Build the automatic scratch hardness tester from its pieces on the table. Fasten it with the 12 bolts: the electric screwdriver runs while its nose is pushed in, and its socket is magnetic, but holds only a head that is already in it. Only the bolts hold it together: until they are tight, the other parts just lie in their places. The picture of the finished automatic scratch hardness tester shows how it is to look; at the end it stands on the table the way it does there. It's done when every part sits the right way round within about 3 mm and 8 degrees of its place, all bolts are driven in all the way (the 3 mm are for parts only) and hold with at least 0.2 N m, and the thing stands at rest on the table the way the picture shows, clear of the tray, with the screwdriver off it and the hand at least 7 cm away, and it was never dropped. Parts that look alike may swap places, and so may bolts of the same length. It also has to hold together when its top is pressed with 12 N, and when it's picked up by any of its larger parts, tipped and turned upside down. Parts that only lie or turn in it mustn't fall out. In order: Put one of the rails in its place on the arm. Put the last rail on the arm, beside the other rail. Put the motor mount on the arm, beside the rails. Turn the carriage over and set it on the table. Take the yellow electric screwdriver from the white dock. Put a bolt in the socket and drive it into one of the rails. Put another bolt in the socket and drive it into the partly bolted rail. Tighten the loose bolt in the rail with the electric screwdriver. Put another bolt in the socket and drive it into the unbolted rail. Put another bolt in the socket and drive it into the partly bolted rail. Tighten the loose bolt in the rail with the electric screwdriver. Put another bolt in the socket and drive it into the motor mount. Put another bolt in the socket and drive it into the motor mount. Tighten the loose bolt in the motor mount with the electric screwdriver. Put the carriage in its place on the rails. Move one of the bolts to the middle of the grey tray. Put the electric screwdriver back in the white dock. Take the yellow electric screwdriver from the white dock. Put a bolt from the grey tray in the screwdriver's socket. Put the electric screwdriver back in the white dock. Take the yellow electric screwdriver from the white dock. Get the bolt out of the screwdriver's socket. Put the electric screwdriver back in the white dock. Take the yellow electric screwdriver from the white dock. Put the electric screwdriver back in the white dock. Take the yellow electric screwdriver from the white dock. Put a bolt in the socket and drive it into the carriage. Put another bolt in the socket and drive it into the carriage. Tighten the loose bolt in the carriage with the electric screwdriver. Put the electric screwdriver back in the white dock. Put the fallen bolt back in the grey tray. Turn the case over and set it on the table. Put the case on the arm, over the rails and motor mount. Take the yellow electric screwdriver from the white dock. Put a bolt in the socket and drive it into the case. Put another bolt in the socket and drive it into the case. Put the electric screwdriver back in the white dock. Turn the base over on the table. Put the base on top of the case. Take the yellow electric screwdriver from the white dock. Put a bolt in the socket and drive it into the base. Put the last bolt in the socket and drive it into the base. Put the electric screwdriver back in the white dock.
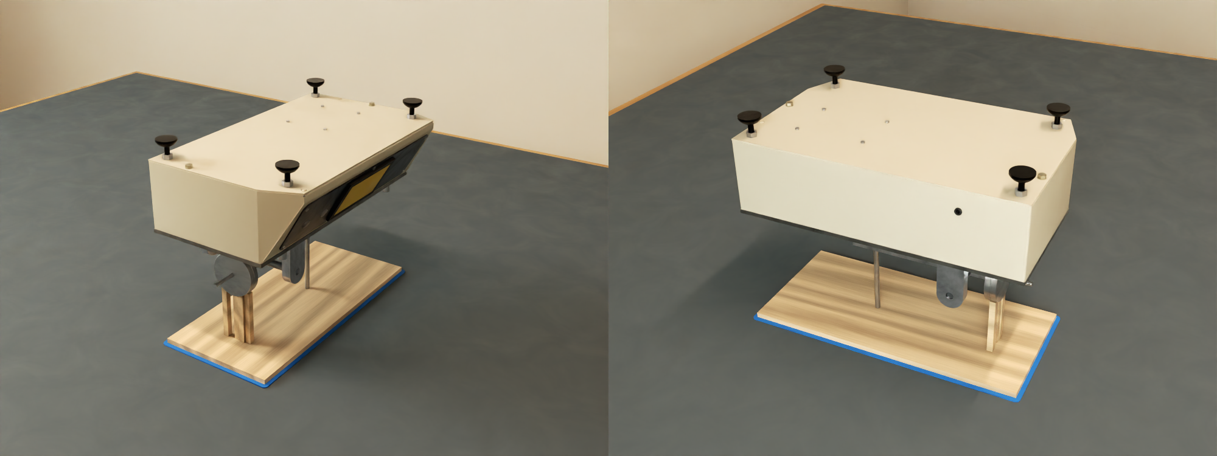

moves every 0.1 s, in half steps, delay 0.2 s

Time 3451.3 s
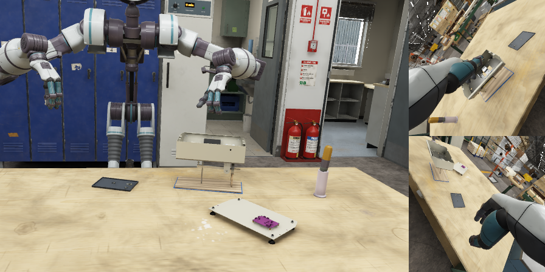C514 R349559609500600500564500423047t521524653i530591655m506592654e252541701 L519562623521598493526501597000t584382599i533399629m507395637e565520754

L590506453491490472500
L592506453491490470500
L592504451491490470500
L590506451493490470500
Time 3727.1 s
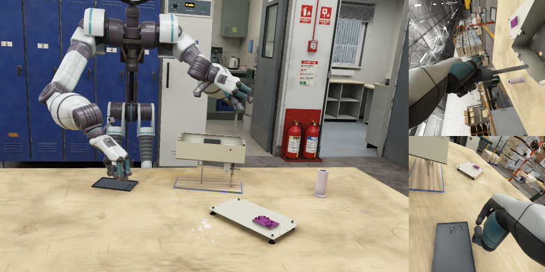C514 R427617557508599509575500433000t524546633i527570635m509554593e334562658 L547541600590542515478512597000t585382598i531457587m507453577e537552717

R505510527500564500500 L419484463500540502500
R507510528500568500500 L414486458500546502500
R507510528498568502500 L412490458500548502500
R509510528498568502500 L412492460500548502500
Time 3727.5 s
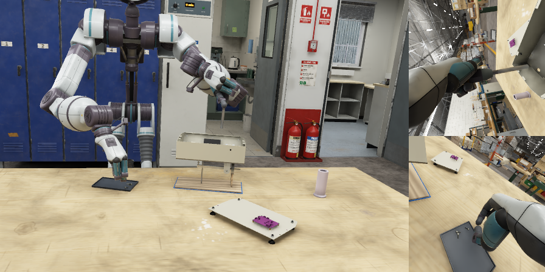C514 R428618561512599506542500409000t524546633i527570635m509554593e333570665 L533538593591542493502512599000t585382598i531457587m507453577e537551716

R507510528500568502500 L411490462498548502500e510490502
R509512530499568504500 L413488462498548502500
R509512530499568504500 L414488460500548502500
R511512528499566504500e573514523 L414490458500548502500
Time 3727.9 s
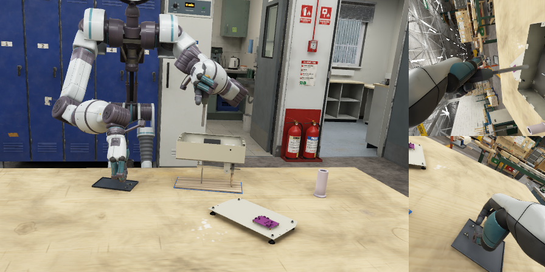C514 R429620567514599500494501400000t524546633i527570635m509554593e341580675 L514536583583541463535512593000t585382598i531457587m507453576e538551716

R508516526499560504500 L414494458500548502500
R507520519499550504500 L418492459500548502500
R505524515501532504500 L420492461500546502500
R503524509501516504500 L431492465500542502500
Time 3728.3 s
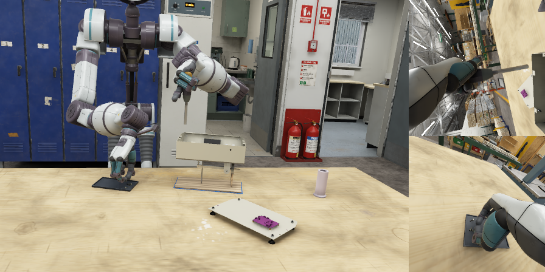C514 R431623572512599494451500413000t524546633i527570635m509554593e355584681 L494534573567541438564512576000t585382598i531457587m507453576e538548714

R501518504502506502500 L448494472502532502500
R502512500500502500500 L469494482502520502500
L485496491
L496500497500504502500m501497495
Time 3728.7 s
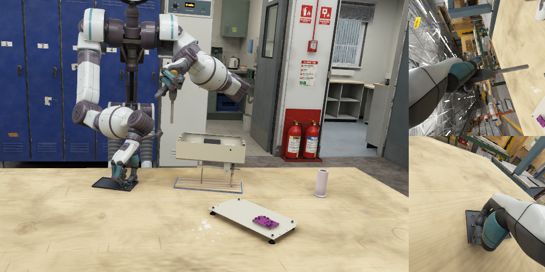C514 R431627573510599493441500419000t524546633i527570635m509554593e361584683 L480533566549541423581512558000t585382598i531457587m507453576e539544710

Rt501499500
L502498500502502502500
Rt501499501
hold
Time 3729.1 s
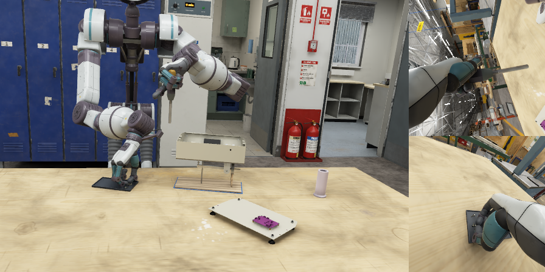C514 R432628573510599493441500419000t524546633i527570635m509554593e362584683 L479533565547541422582513556000t585382598i531457587m507453576e539543710

Ri499501501
Rt500499501
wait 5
Rt499498501
Ri499501501
R500504500
hold
Ri500502501
Rt500502501i500498501
Rt500504500i501495500
hold
R500504502t500504500
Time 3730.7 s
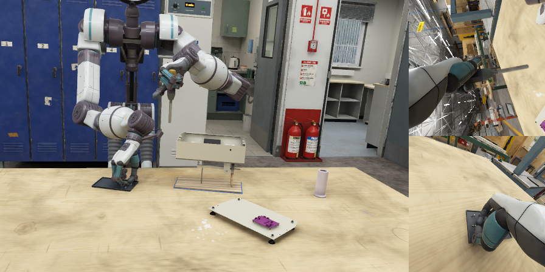C514 R432627573510599492441500419000t524546633i527571636m509554593e362584683 L479532565546541422582513555000t585382598i531457587m507453576e540542710

Rt500501499i500499499m500500499
Rt500503498i500497498m500500497
Rt501504498i501496498m500499496
Rt500502499i500497499m500500496
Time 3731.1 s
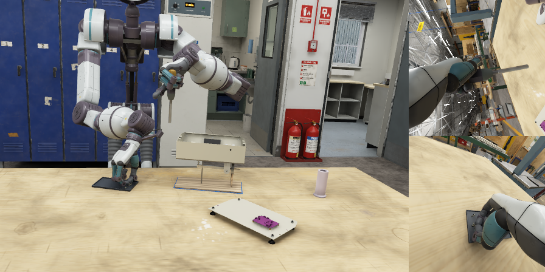C514 R432627573510599493441500419000t524550633i528567635m509554593e362585683 L479533565546541422582513555000t585382598i531457587m507453576e540542710

Rm500500496
Rm500500496e550518541
Rm500500496
Rm500500497
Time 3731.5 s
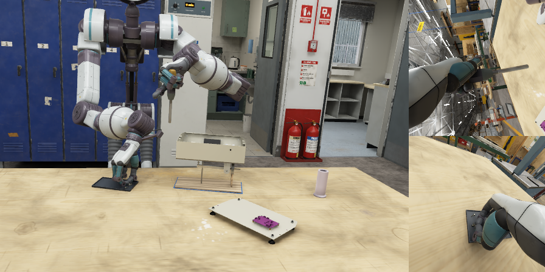C514 R432628573510599493441500419000t524550632i528566635m509554588e362585683 L479532565546541422582513555000t585382598i531457587m507453576e540542710

Rm500501497
hold
hold
hold
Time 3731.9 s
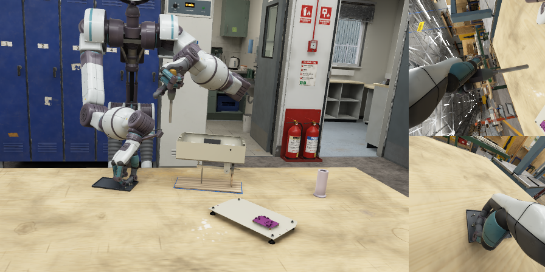C514 R432628574510599493441500419000t524550632i528566635m509554584e368587688 L479532565546541422582513555000t585382598i531457587m507453576e540542710

hold
hold
hold
hold
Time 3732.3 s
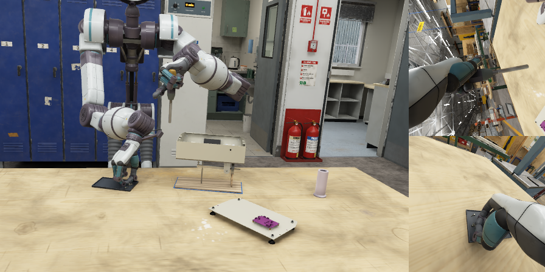C514 R432628574510599493441500419000t524549632i528565635m509555583e368587688 L479532565546541422582513555000t585382598i531457587m507453576e539542710

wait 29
R500500498
R500494498 L494500499
R500484498500498500500t501503499e484494485 L486502498
R498470498500488500500e461492477 L474506495
R492460497498478498500e447494478 L465508494
R489458496496470487500e418498481 L453512492
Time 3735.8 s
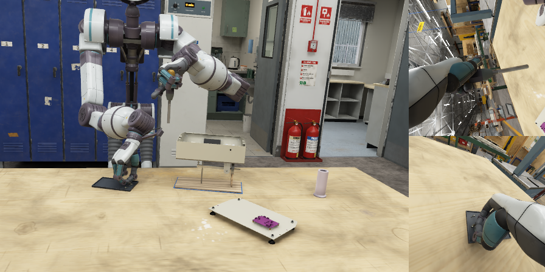C514 R432625573510599493442500418000t524550633i528566635m509555583e367586687 L478533565546541422582513555000t585382598i531457587m507453576e539543709

R485456495494464475500e384494477 L445512490
R478458496493464462500e368496491 L439514489
R476458496491468450500 L437512489
R474458497494472442500e398512535 L437516489
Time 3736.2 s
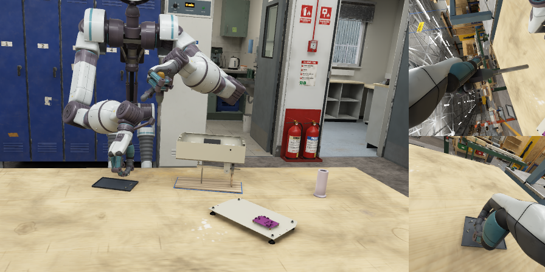C514 R430617572522597492462501408000t524550633i528566635m509555583e350585682 L468535563546541422582513555000t585382598i531457587m507453576e533546704

R474458497495474438500 L439514489
R475456493497474437500 L437514491
R475460491499474437500 L435518490e457514470
R475460490503476438500e464504520 L435518488m500497495
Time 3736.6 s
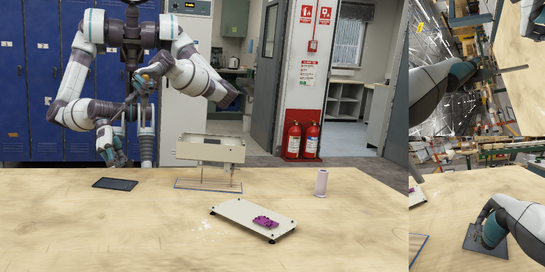C514 R427608572559581496483508402000t524550633i528566635m509555583e329587687 L454538560546541422582513555000t585382598i531457587m507453576e524551698

R476460488505476438500e512518526 L437514487
R479464490507476438500e541520522 L441514489
R481464491509476439500 L445514492
R485466491512478443500 L450512493
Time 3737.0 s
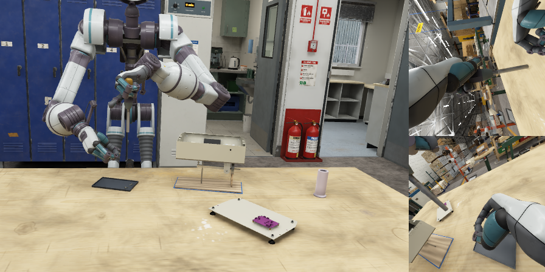C514 R424598570587549511506513401000t524550633i528565635m509555583e322588691 L441542558547541422582513556000t585382598i531457586m507453576e514554692

R485470491513480448500 L456512494502500500500
R489476494509484459500 L470508495
R492484497507488473500e521494483 L482506499
R496492499504494487500 L491502503
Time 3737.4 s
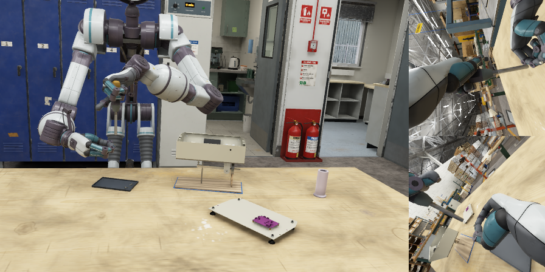C514 R421590569595511528526515405000t524550633i528565635m509555583e329588689 L431545556547541422582512556000t585382598i531457586m507453576e505557688

R498496500
hold
hold
hold
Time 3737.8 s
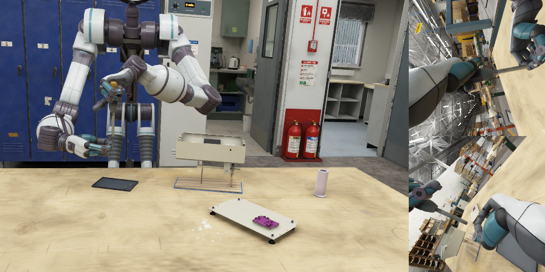C514 R420588569595502532531514406000t524550633i528565635m509555583e332587687 L429546556547542422582512556000t585382598i531457586m507453576e503558687

hold
hold
hold
hold
hold
hold
hold
hold
hold
hold
hold
hold
hold
hold
hold
hold
hold
hold
hold
hold
hold
hold
hold
hold
hold
hold
hold
hold
hold
hold
hold
hold
hold
hold
hold
hold
hold
hold
hold
hold
hold
hold
hold
hold
Rt500502499
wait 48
R500498500m500500501
R500494502m500500502
R500488502m500500503
R500484502
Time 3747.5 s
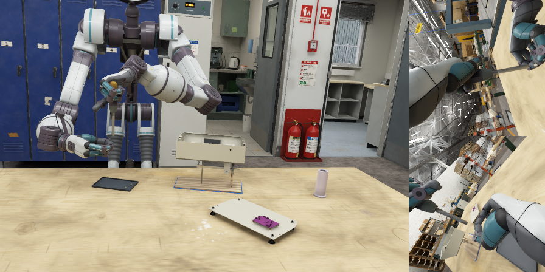C514 R420588569595502532531515406000t524550633i528565635m509555583e332587687 L429546556547542422582512556000t585382598i531457586m507453576e503558687

R498484502
R498486502
R500488500
R500490500
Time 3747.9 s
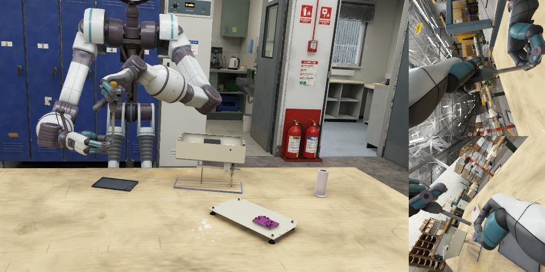C514 R420585570595502532531515406000t524550633i528565635m509555585e331587687 L429546556547542422582512556000t585382598i531457586m507453576e503558687

R500492502
R500494502
hold
hold
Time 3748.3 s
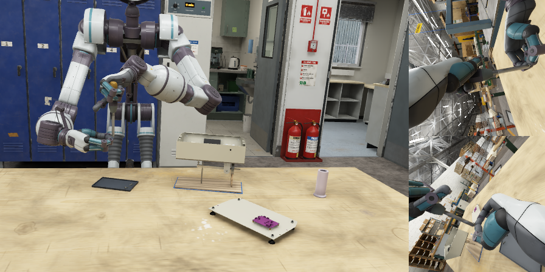C514 R420583570595502532531515406000t524550633i528565635m509555585e331587687 L429546556547542422582512556000t585382598i531457586m507453576e503558687

R498498500
R496498501
R497498504
R499500506
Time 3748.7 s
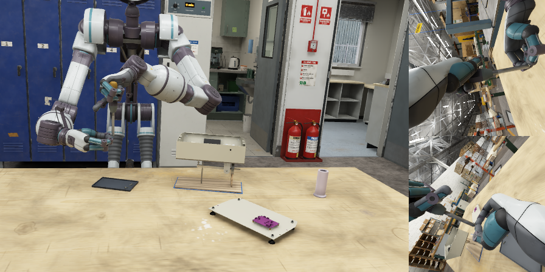C514 R420582570595502532531515406000t524550633i528565635m509555585e330587687 L429546556547542422582512556000t585382598i531457586m507453576e503558687

R501498504
R504498501
hold
R503500496
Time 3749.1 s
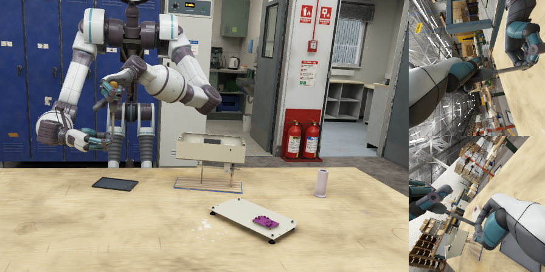C514 R419582571595502532531515406000t524550633i528565635m509555585e330588688 L429545556547542422582512556000t585382598i531457586m507453576e503558687

R501498494
L498498500500500500500
R498498498
R498500502
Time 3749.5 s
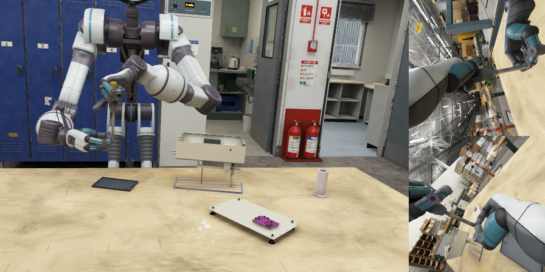C514 R420582570595502532531514406000t524550633i528565635m509555585e331587687 L429546556547542422582512556000t585382598i531457586m507453576e503558687

hold
R497500504
hold
R500498502
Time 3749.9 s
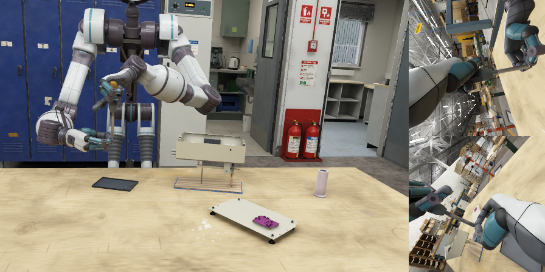C514 R420582570595502532531514406000t524550633i528565635m509555585e331587687 L429546556547542422582512556000t585382598i531457586m507453576e503558687

R502498500
hold
hold
hold
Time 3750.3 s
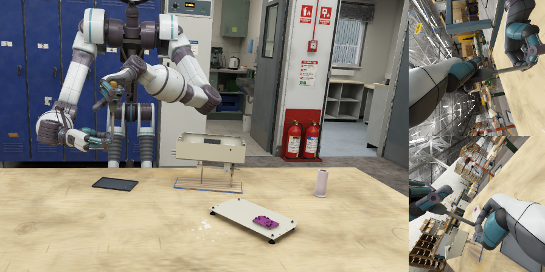C514 R420582570595502532531515406000t524550633i528565635m509555585e330587688 L429545556547542422582512556000t585382598i531457586m507453576e503558687

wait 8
R500494502
R500490502
R500488500
R500490500t502502499
hold
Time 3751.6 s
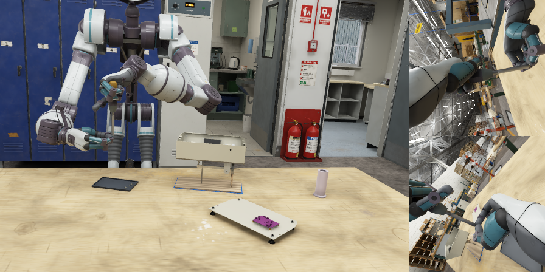C514 R420581570595502532531515406000t523550633i528565635m509555585e330587688 L429545556547542422582512556000t585382598i531457586m507453576e503558687

R500494500 Lm501497495
R500494500
R500492502
hold
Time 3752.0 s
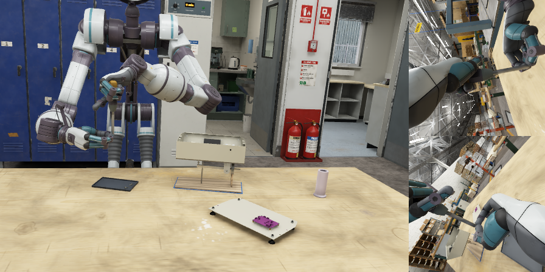C514 R420581570595502532531515406000t522550633i528566635m509555585e330587688 L429545556546543422582512556000t585382598i531457586m507453576e503557687

R500494500
Rt503503499i501497499
R500494500i501496498
Rt503503499i501497498m500500499 Li501500495
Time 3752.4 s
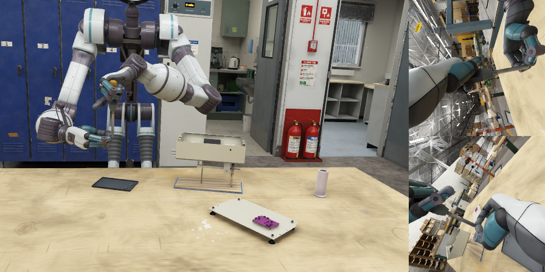C514 R420580570595502532531515406000t522550632i528566635m509555585e330587688 L429545556546543422582512556000t585382598i531457586m507453576e503557687

R500494500
R500492500m500499500
Ri500496498
R500494502 Lm500497495
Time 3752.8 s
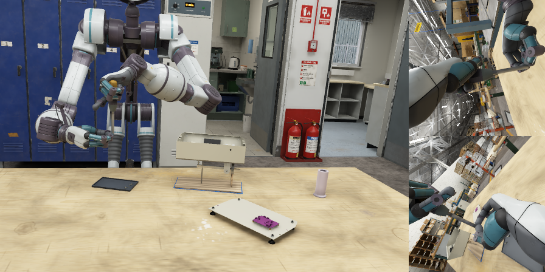C514 R420579570595502532531515406000t522550633i528566635m509555585e330587688 L429545556546543422582512556000t585382598i531457586m507453576e503557687

R500494502
R500494500i501497498
hold
hold
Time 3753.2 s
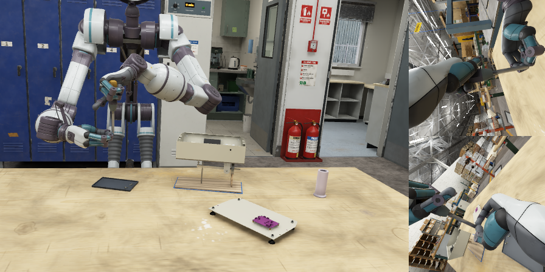C514 R420579570595502532531515406000t521550633i528566635m509554585e329587688 L429545556546543422582512556000t585382598i531458586m507454575e503557686

Ri500497499
Rm500500501e522506504
Lm501496495
L502508500
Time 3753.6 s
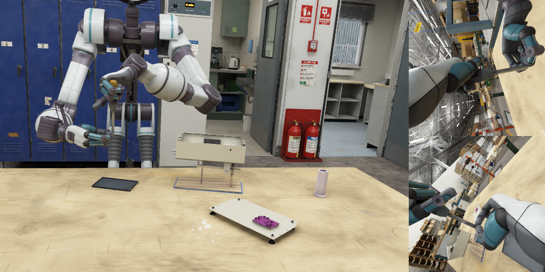C514 R420579570595502532531515406000t521549634i528566635m509554585e329587687 L429545556546543423582512556000t585382598i531458586m507454575e503557686

L502508500496500497500
hold
Rt505504497 L500506500
R500498500t505505497m500500499
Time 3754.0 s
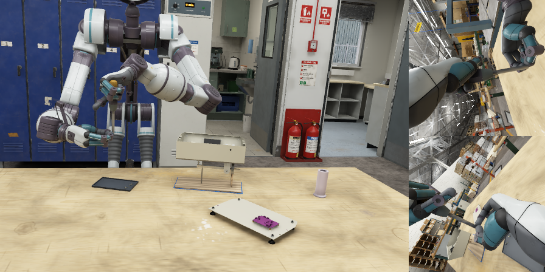C514 R420579570595502532531515406000t520549634i528567636m509554586e332588688 L429545556546543422582512556000t585382598i531458586m507454575e503557687

R500500500
R500506500m500501497
R500512498t505504498
R502520498m500501497
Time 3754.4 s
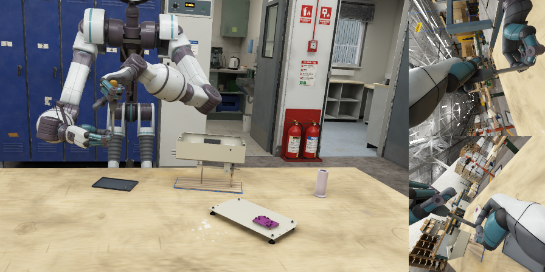C514 R420579570595502532531515406000t521549633i528566636m509554586e332588688 L429545556546543422582512556000t585382598i531458586m507454575e503557687

R502526500i500498499m500500499 Li500500495
R500532502t502503499
R498534502t500502499m500500501
R498526500m500500502e498500500
